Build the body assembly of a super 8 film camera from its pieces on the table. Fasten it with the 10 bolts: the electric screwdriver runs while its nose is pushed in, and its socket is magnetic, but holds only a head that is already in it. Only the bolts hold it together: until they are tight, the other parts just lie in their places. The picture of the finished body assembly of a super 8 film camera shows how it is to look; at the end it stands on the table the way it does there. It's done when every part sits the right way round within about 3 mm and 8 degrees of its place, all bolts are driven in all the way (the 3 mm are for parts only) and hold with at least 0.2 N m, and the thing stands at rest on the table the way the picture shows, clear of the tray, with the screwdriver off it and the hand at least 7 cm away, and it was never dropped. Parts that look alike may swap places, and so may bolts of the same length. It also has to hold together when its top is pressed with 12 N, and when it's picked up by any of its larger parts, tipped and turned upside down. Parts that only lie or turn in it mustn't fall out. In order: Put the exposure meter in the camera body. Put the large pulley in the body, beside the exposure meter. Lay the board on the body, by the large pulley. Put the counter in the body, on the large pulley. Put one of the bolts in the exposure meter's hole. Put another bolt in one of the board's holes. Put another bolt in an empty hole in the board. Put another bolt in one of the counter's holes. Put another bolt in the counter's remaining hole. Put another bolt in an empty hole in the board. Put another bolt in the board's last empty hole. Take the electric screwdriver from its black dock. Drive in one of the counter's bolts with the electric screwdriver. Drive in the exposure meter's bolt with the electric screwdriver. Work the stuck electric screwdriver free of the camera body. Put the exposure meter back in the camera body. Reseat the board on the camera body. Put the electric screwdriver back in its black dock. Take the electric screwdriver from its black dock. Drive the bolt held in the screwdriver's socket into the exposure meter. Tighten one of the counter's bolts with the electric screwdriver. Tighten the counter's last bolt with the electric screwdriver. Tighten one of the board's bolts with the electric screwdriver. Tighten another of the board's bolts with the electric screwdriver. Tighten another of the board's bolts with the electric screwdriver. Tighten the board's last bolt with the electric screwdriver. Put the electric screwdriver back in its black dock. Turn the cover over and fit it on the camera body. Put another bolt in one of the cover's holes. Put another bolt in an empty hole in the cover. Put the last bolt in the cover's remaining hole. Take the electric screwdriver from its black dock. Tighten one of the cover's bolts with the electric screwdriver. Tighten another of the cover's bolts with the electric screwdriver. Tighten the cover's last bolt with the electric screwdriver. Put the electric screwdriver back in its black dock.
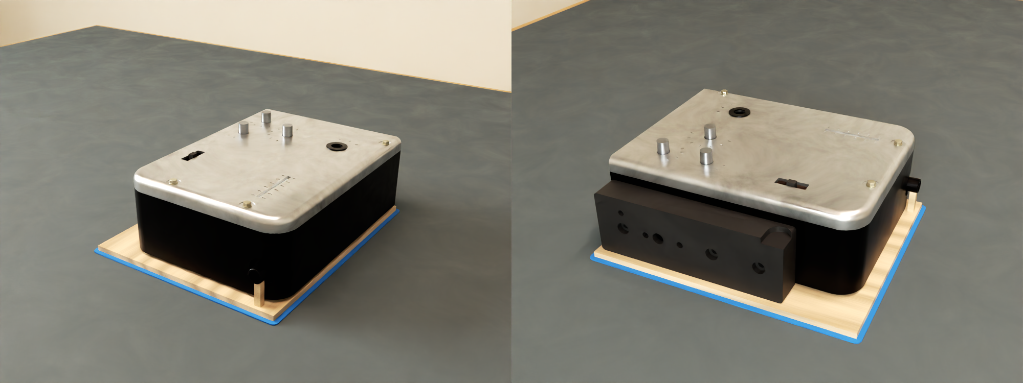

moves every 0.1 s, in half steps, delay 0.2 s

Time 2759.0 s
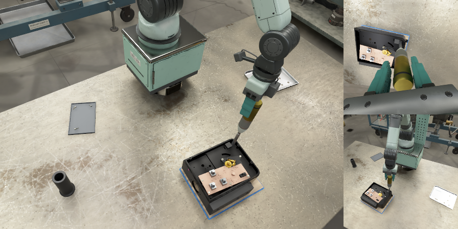C553 R569648367499599490564509576042e529533415

hold
hold
hold
hold
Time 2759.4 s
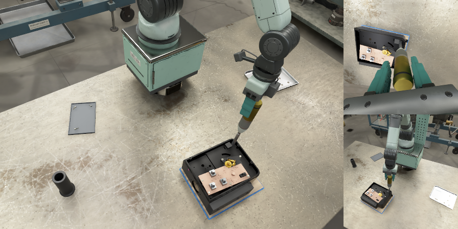C553 R569648367499599490564509576042e529533415

hold
hold
hold
hold
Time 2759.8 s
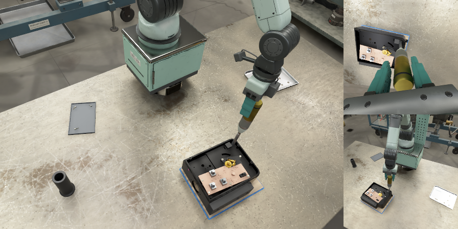C553 R569648367499599490564509576042e529533415

hold
hold
hold
hold
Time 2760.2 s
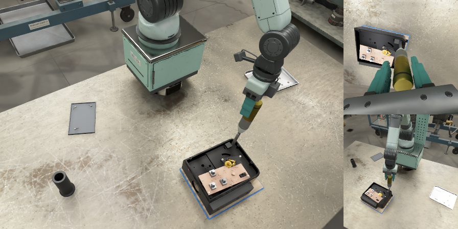C553 R569648367499599490564509576042e529533415

hold
hold
hold
hold
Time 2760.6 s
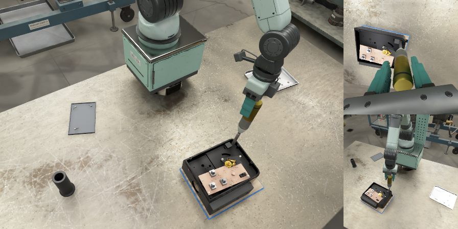C553 R569648367499599490564509576042e529533415

hold
hold
hold
hold
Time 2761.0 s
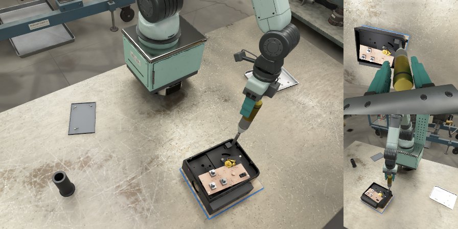C553 R569648367499599490564509576042e529533415

hold
hold
hold
hold
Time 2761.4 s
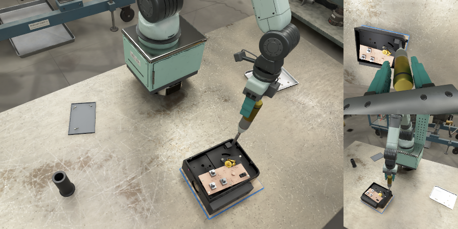C553 R569648367499599490564509576042e529533415

hold
hold
hold
hold
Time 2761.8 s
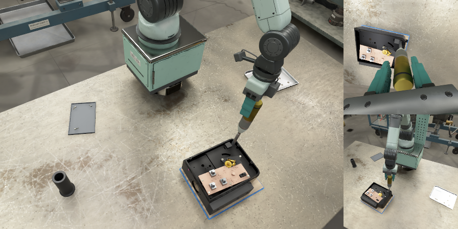C553 R569648367499599490564509576042e529533415

hold
hold
hold
hold
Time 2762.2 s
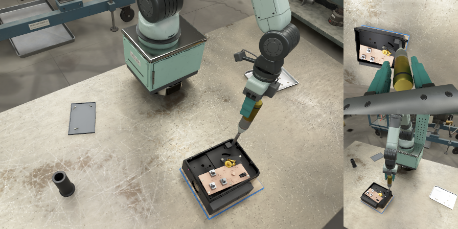C553 R569648367499599490564509576042e529533415

hold
hold
hold
hold
